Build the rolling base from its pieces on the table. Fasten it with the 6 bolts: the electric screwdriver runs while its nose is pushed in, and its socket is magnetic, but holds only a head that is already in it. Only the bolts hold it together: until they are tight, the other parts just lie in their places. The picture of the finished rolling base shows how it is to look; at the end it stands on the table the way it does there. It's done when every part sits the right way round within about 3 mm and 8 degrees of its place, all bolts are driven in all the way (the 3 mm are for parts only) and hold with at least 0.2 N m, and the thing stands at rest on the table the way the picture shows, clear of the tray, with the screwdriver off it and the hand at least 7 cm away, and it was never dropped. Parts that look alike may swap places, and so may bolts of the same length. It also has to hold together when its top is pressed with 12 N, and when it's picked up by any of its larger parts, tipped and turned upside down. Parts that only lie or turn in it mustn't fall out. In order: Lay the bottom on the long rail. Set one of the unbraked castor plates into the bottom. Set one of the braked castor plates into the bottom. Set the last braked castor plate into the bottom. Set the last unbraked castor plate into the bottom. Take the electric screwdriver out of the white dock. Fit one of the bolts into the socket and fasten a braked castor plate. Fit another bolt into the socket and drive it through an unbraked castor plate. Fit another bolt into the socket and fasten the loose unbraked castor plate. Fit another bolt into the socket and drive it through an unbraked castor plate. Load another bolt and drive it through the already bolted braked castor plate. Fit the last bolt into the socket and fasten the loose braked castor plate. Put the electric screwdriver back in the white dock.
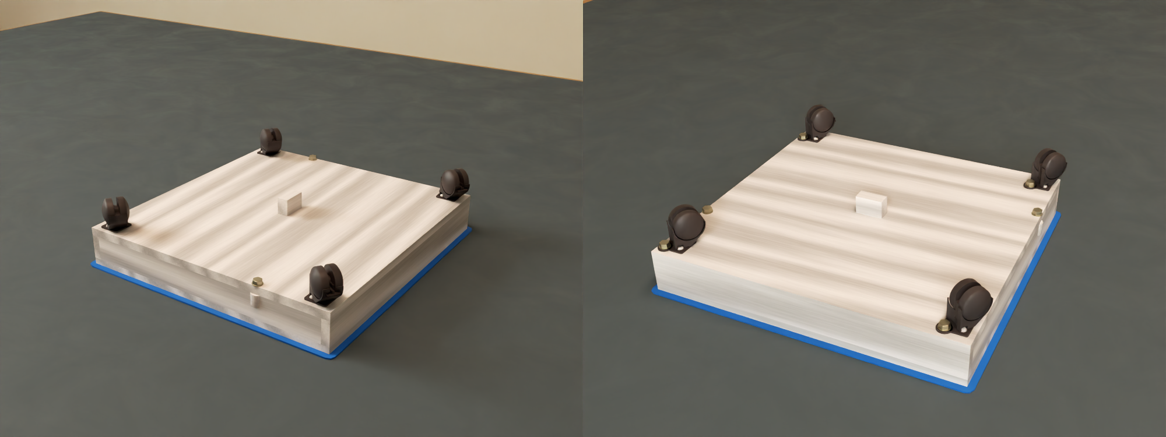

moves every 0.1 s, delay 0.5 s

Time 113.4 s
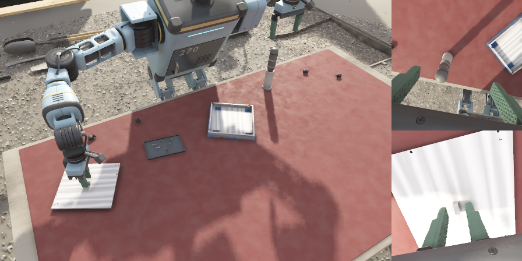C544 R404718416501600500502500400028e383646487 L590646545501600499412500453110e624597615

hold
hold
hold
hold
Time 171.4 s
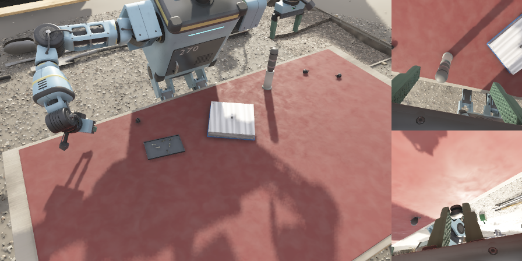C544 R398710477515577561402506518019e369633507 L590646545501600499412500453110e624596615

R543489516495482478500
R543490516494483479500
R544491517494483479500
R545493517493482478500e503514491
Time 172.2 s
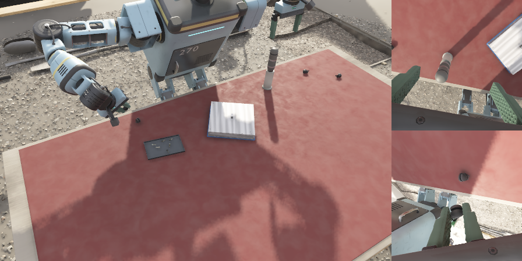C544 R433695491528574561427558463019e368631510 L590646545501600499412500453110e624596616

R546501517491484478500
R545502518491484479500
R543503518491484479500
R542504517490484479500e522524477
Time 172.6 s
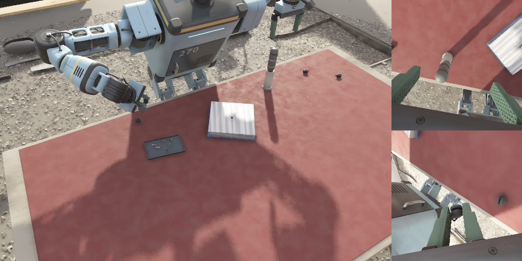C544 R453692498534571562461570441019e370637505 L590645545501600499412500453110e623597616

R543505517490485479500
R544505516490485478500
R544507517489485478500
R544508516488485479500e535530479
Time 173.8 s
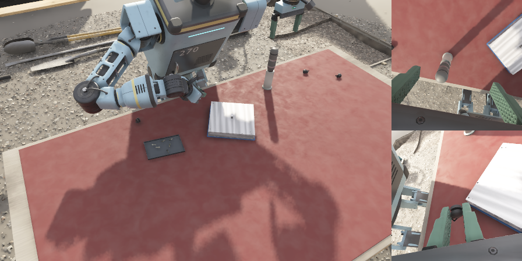C544 R510700519552560561565519427019e403673477 L590646545501600499412500453110e623596616

hold
hold
hold
hold
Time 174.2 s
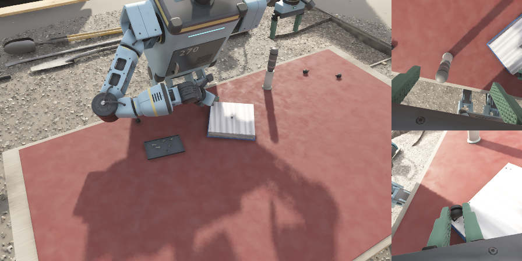C544 R522710524554557561575500433019e417685477 L590646545501600499412500453110e623596615

R500501500
hold
hold
hold
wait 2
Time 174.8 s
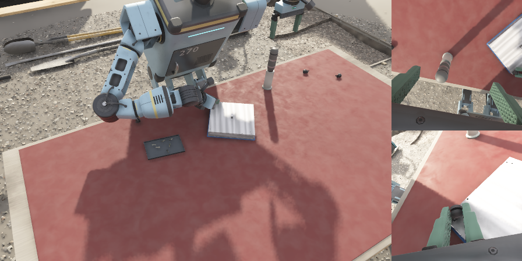C544 R523714523554558561574500433019e417686477 L590646545501600499412500453110e624596616

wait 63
R499501500
R499502500501499500500
R499503500
R500503500
R500502501
hold
R500501500
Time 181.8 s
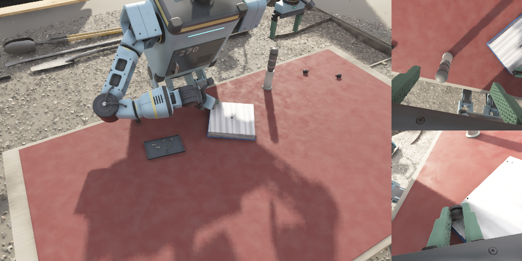C544 R522714523554558561574501433019e417686478 L590646545501600499412500453110e624596616

hold
hold
hold
Re499510507
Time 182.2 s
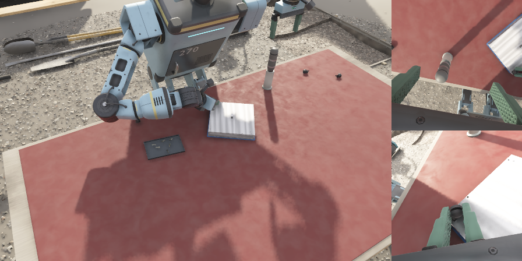C544 R522715524554557562575501434019e417687478 L590646545501600499412500453110e624596616

hold
hold
hold
hold
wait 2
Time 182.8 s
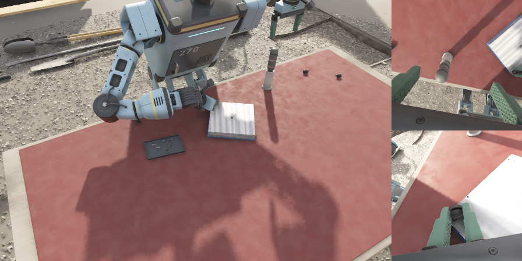C544 R522715524554557562575501434019e417688479 L590646545501600499412500453110e624596616

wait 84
R500500500500500500511
hold
hold
hold
hold
R498494498
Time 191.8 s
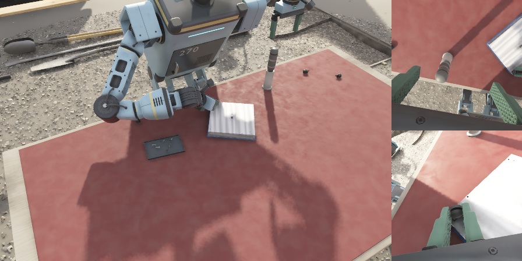C544 R522715524554557562575501434019e417689480 L590646545501600499412500453110e624596616

R496487496
R494480492499500500500
R492476488498500501500
R487475479495500505500
R482475468490500508500
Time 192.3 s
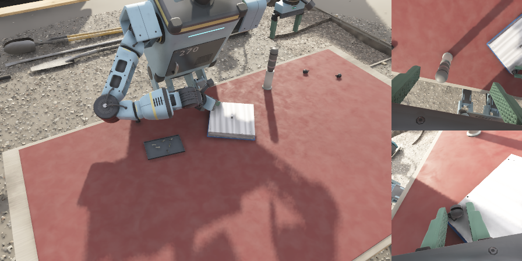C544 R522715524554557562575501434030e417689480 L590646545501600499412500453110e624596616

R477479460487500510500
R475484455487500512500
R475490452487500512500
R475495451486500512500
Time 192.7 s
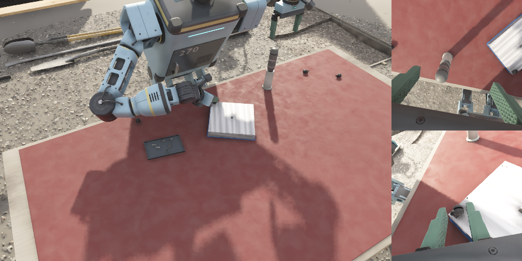C544 R519706519553559560575501434030e415685478 L590646545501600499412500453110e624596616

R475498452486500512500e494478495
R474499451486499512500
R474501452486499511500
R474503453487500511500
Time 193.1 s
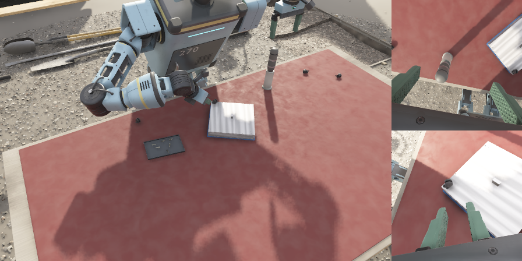C544 R509698502543577548574500433030e411672473 L590646545501600499412500453110e624596616

R478504459490500509500
R484502469494500505500
R491501482497500502500
hold
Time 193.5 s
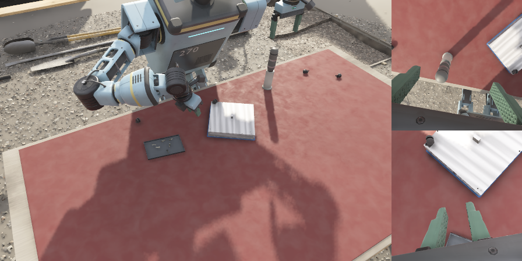C544 R497697481528591531575500433030e408663471 L590646545501600499412500453110e624597616

R500500499
hold
hold
hold
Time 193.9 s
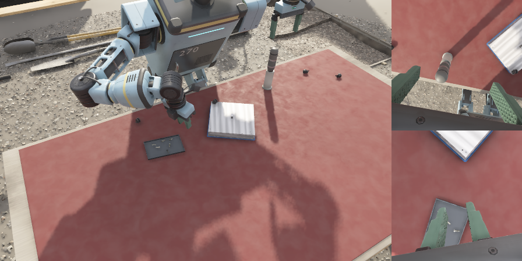C544 R489697465518596519574499433030e406660471 L590646545501600499412500453110e623597616

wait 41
L501500500
L502499500
L505499500500500501500e499500504
L507498499499501502500
R500500500 L508498499499501502500e499501507
L510497499499500502500e499500508
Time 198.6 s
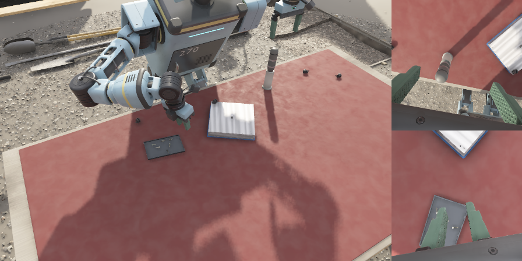C544 R488697465518597519575499433030e406659471 L590646545501600499412500453110e623597616

L513497499498500503500e499500509
L515497500498501503500e499502511
L517497500497502503500e499503511
L519496501497502504500e499504512
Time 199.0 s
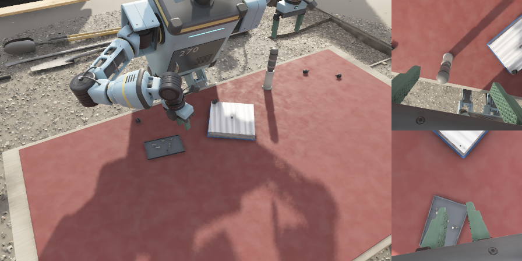C544 R488698465518597519575499433030e406660471 L592645545499600499411499454110e624597617

L522496501497501504500e498504513
L524497502496501504500e498505514
L525497503495502504500e499506515
L527498505494502504500e499506515
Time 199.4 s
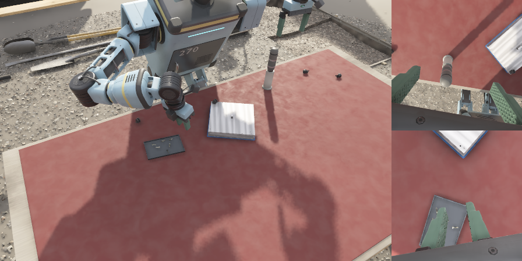C544 R488697465518597519575499433030e406659471 L597644545495600496411494454110e623597621

L529499506494502504500e499508515
L530500507493503504500e499509515
L532502509493503504500e499510515
L533503510492503504500e499511515
